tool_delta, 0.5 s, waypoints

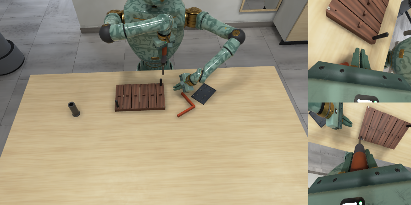R 41 894 958, 0 100 0, -85 0 -53, 34. L 120 1126 902, -61 76 19, -20 -39 90, 4. Base. Camera 1190, -1 82 58, 100 1 0

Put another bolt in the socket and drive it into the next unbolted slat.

R547466500500501500466 L439480463527483412505 B500500500
